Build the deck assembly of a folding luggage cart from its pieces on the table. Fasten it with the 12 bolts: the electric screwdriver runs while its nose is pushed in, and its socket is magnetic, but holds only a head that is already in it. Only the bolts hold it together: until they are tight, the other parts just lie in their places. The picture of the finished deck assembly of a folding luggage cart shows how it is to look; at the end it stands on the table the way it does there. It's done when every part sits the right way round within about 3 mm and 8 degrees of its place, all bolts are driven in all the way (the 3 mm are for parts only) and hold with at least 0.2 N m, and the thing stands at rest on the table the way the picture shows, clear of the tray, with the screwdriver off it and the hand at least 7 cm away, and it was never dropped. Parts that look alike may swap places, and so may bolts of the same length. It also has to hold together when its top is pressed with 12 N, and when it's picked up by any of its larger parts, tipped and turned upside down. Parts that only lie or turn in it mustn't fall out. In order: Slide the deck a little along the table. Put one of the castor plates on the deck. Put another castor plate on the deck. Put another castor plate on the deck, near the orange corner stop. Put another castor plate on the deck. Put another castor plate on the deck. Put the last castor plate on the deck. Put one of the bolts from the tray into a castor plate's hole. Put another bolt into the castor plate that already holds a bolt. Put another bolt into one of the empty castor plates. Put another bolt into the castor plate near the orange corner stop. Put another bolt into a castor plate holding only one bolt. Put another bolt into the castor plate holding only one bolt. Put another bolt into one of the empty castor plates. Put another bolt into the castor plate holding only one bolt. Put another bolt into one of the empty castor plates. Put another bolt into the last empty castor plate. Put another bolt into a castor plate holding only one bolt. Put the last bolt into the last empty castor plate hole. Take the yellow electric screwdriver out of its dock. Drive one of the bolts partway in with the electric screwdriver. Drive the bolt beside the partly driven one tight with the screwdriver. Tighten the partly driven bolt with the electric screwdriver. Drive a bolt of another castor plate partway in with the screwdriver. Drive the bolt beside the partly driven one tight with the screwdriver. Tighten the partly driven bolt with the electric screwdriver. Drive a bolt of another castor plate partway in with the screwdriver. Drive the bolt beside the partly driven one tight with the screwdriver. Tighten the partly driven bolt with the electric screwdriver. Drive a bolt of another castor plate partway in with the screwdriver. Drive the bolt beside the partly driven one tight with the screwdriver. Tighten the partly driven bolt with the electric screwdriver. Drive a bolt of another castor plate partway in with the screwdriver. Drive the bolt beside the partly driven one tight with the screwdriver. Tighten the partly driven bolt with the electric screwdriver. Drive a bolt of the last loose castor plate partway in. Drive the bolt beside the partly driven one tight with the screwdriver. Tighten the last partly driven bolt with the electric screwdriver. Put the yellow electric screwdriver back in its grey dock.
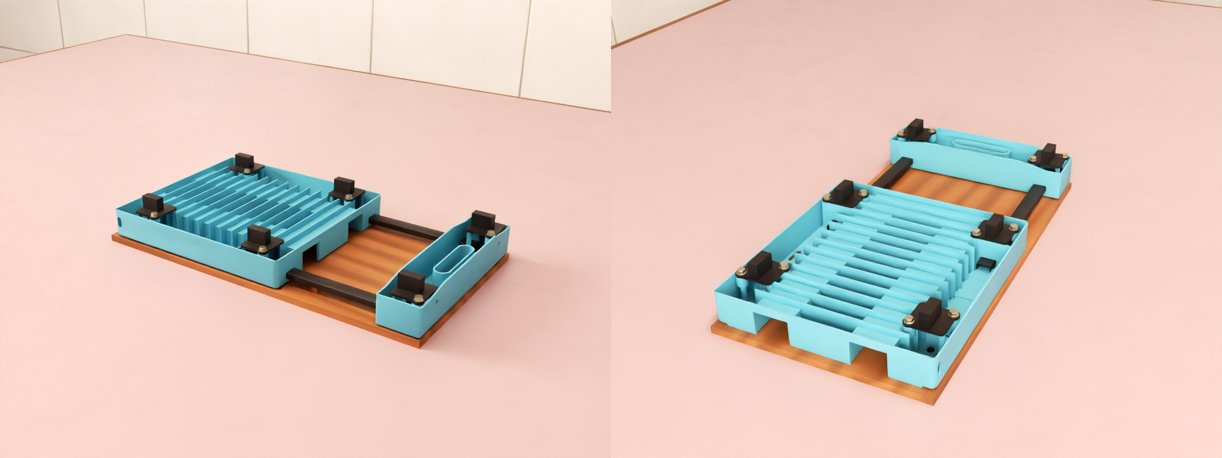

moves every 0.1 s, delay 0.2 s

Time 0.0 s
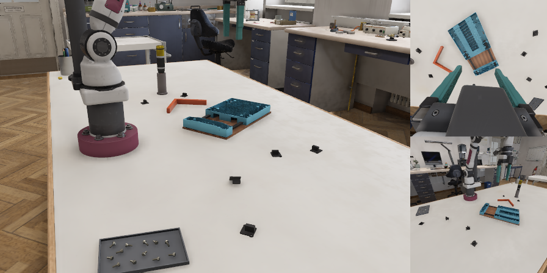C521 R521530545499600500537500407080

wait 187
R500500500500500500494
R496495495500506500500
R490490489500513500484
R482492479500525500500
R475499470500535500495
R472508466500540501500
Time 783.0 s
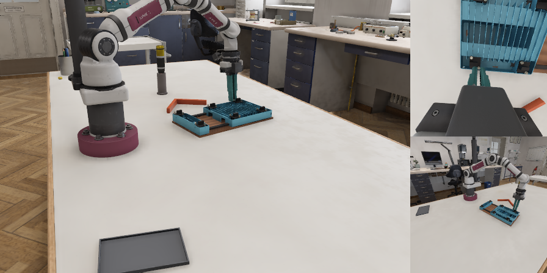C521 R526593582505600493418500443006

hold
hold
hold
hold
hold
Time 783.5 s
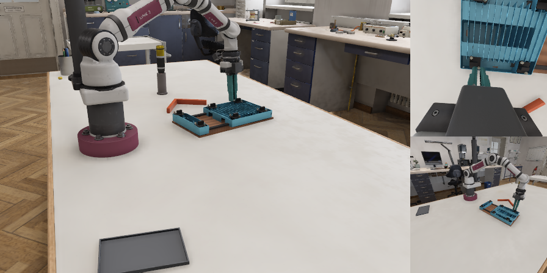C521 R526593582505600493418500443006

hold
hold
hold
hold
hold
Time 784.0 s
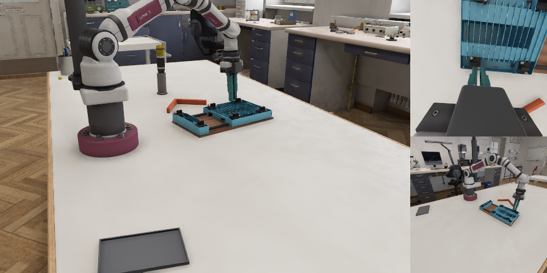C521 R526593582505600493418500443006

hold
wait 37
R500501499
R500501499499500500504
R500500499
hold
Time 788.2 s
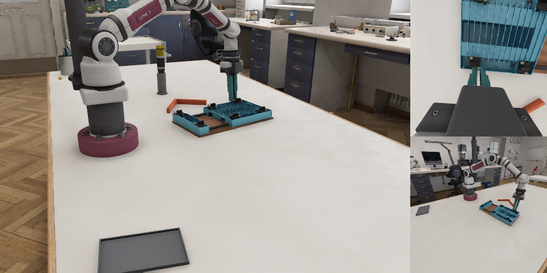C521 R526593582505600493418500443006

hold
R500499500
R500494500
R500486500
R499479500
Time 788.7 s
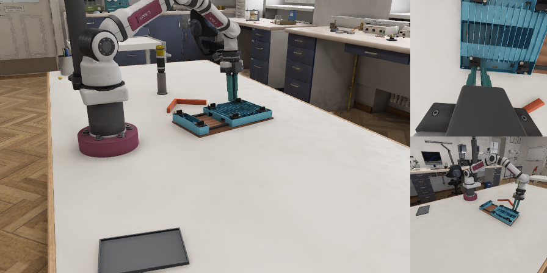C521 R526593582505600492418499443010

R499473501500499500504
R496467503500496500500
R490463507500491500514
R481463514499482500500
R473465521499475500513
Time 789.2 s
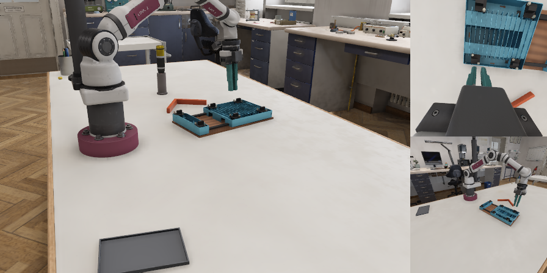C521 R525581582505600493419500441014

R468468527499469500500
R464471529499466500511
R462474529499464500500
R461475530499463500510
R460477531500462500500
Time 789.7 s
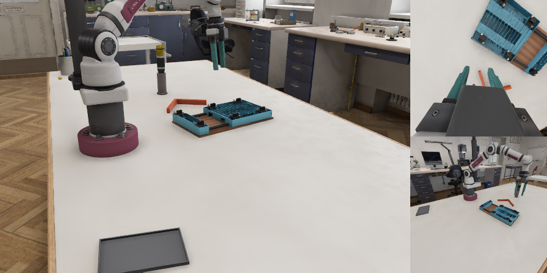C521 R511563593510599495454500411048

R459479532500462500507
R459481533500462500500
R458483533500461500504
R457487534500461500500
R456491534500461500500
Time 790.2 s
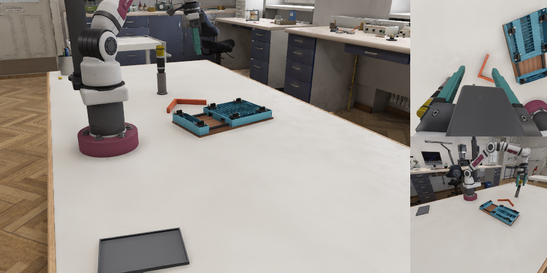C521 R491551610512599502521499402065

R456495535501460500500
R456499535501460500500
R455500536501460500500
R457501534501462500504
R465502527502469501500
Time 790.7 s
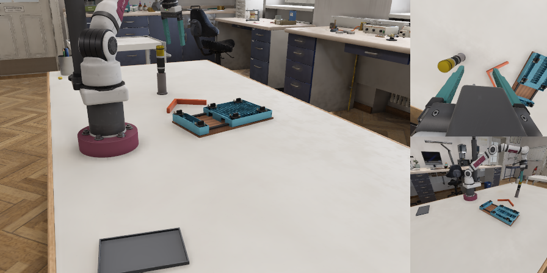C521 R468546627509599510580498440069

R476504519501478501500
R488503511501489501497
hold
hold
hold
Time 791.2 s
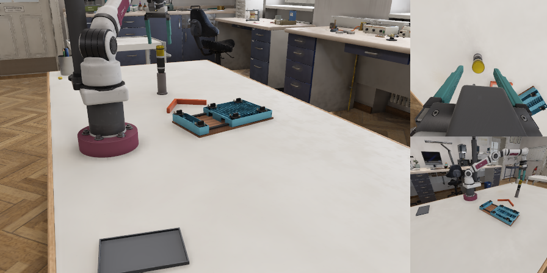C521 R453547639503599514599499484073

hold
hold
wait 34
R500501500499500500503
R501504501497500500500
R501509501496500500491
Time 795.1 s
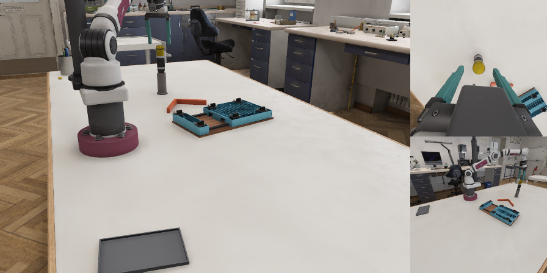C521 R453547639503599514599500484070

R500513501497500501500
R500518501498500501492
R500525501
R501531500500500500495
R500535500
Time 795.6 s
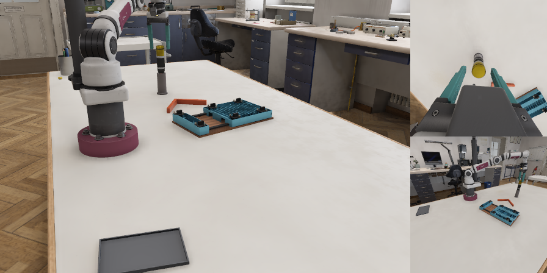C521 R453554640502600509599500484060

R500535500500500500496
R500529500
R500521500500500499496
R500513501
R500508501501500500500
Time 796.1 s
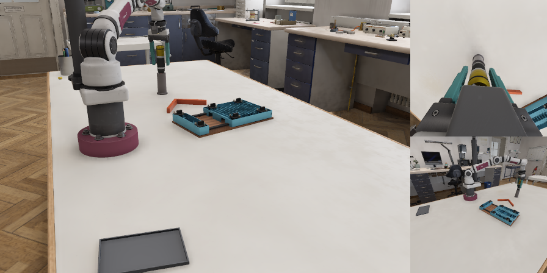C521 R453570640502600509599500484051

hold
hold
hold
R500500500500500500460
R500500500500500500460
R500500500500500500460
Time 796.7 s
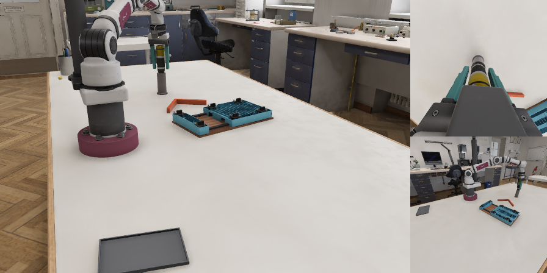C521 R453574640502600509599499484047

R500500500500500500460
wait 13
R500498500
R500494500
R500487500
R500481499
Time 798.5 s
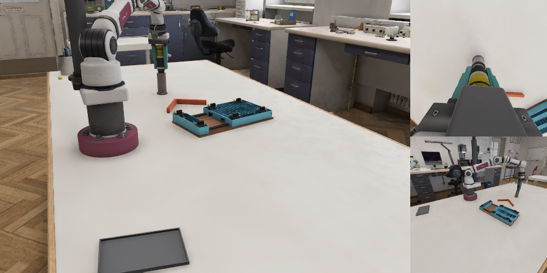C521 R453573640502600509599499484034

R500474499
R499466499501500500500
R500459499
R500453499502500500500
R501461494501498500500
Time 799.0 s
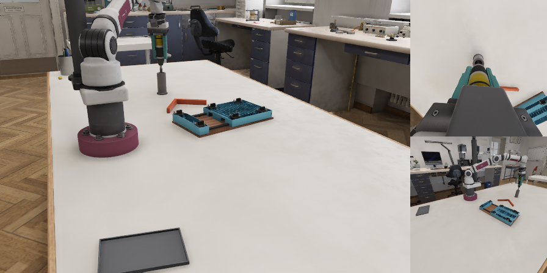C521 R453560640502599510599499484034

R502477487500496500500
R505490475499493500500
R506496463499489499500
R507499454499486500500
R508501447499484500500
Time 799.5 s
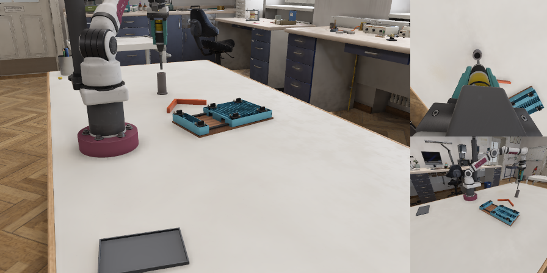C521 R454547632502599512600499492034

R510501444498484500500
R510502443497484500500
R510504444497485500500
R510506444498485500500
R510507444498486499500
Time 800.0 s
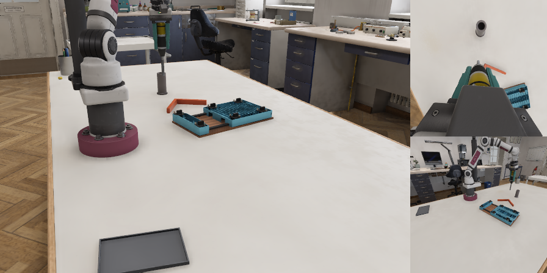C521 R459548605498599512598499520034

R511508444498486499500
R511510445497487500500
R510512446497488500500
R510514447498489499500
R509516447498489499500
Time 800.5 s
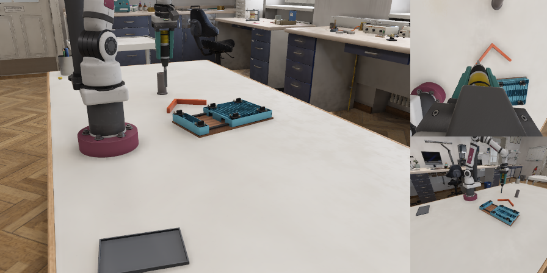C521 R464553576496599510591499542034

R508515454498491500500
R506513465498493500500
R504508479
R502503491499498499500
hold
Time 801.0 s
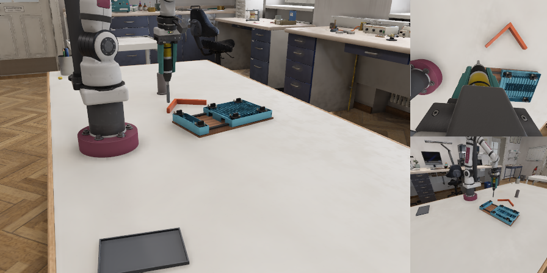C521 R468560554495599509583499556034

hold
hold
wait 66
R501500500
R505501496
R511501491
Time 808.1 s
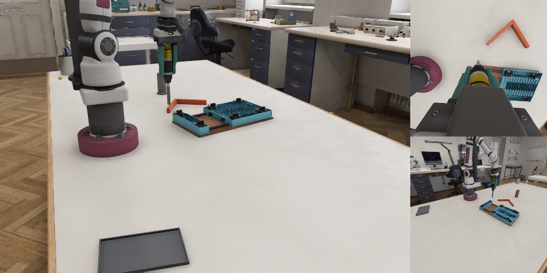C521 R468561553496600508582499557034

R515501488
R516501488
R516501488
R516501488
R516501488
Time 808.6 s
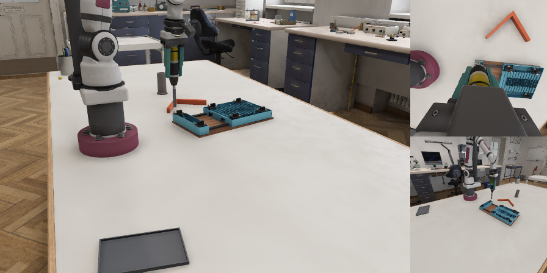C521 R475562548495599509582499557034

R516501489
R511503493
R505504497
R501505499
R500504500
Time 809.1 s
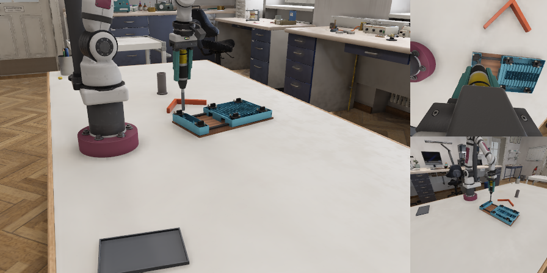C521 R481563543495600509582499557034

R499503501
R499502500
R498502499
R497502498500500501500
R497502498
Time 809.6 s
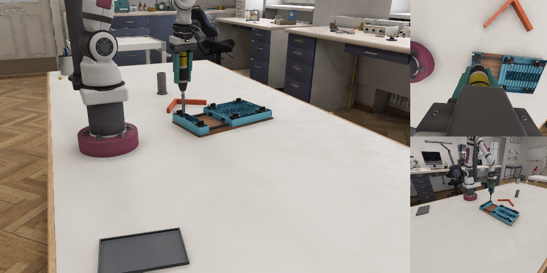C521 R481565543496600509582498557034

R497503498
R496503498500500500500
R496504497500500499500
R494503496501500497500
R493503495503500495500
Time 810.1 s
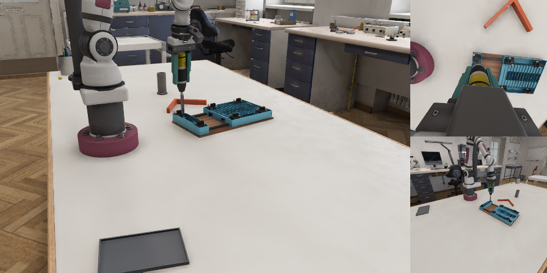C521 R480566542497599510582496557034

R492504494503500494500
R493504494503500495500
R495503495501500497500
R497504498
R498502499
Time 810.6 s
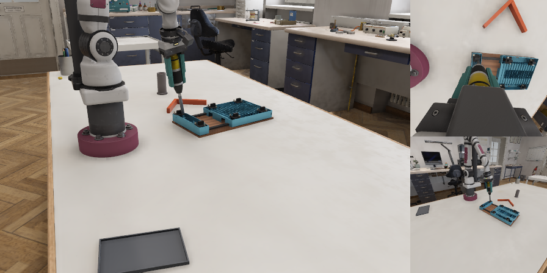C521 R477566540509598518581482556034

R498500498
R498500498
R499501498499500502500
hold
hold
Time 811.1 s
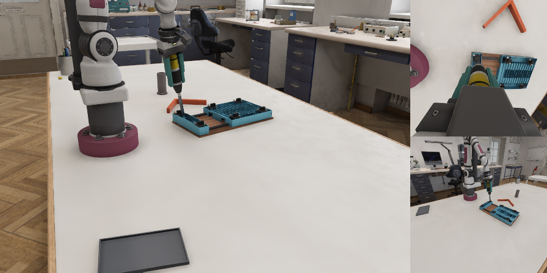C521 R477566540510598518581482556034

hold
hold
hold
R499501499
R500501500498500502500
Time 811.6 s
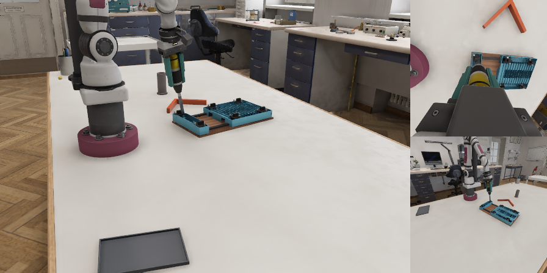C521 R477566540509598518581482556034

R502501501497500503500
R504501502496500505500
R505501502496501506500
R505501503496501505500
R505501503496500505500
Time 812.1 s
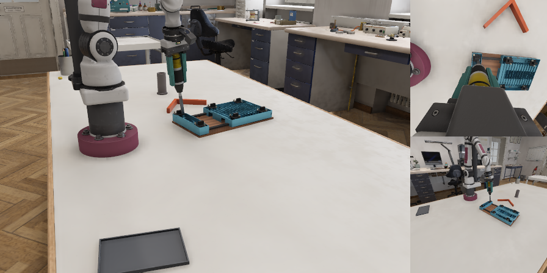C521 R479566541504599515581488557034

R506501503496500505500
R505501502497500504500
R503501501498500502500
hold
R500502500
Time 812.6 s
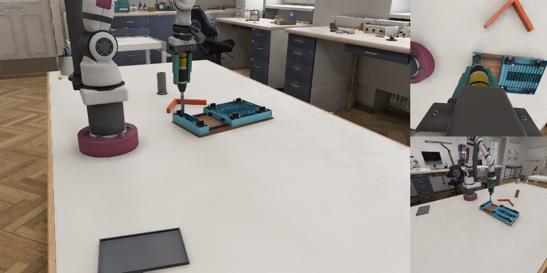C521 R481566543495599509582499557034

R500503500
R500504500
R500504500
hold
hold
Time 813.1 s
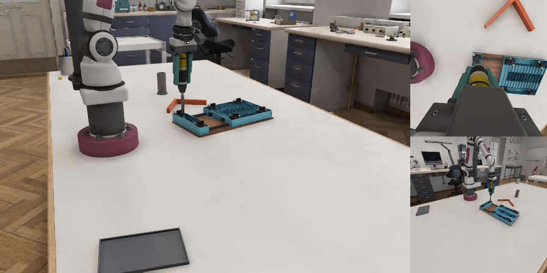C521 R481566543495599509582499557034

hold
hold
hold
hold
hold
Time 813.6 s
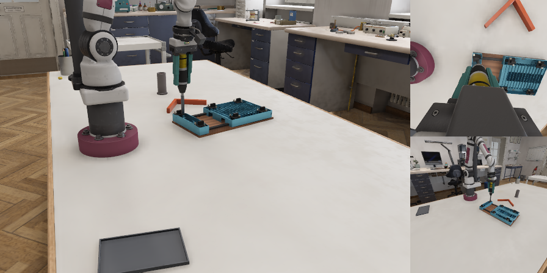C521 R481567543495600508582499557034

hold
hold
hold
hold
hold
